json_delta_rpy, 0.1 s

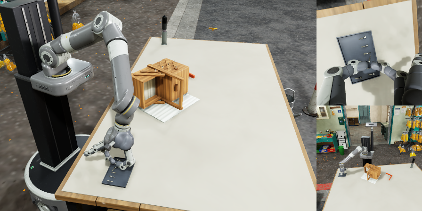R 618 -290 24, -12 -20 -97, -99 -2 13, 6, tips 0 -15 158, 30 123 159, 0 14 160, -30 124 157. Base. Camera 1168 -934 855, -40 73 -55, 88 48 0

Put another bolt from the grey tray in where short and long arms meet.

{"arm": {"position": {"x": -0.8, "y": -0.5, "z": -2.1}}}
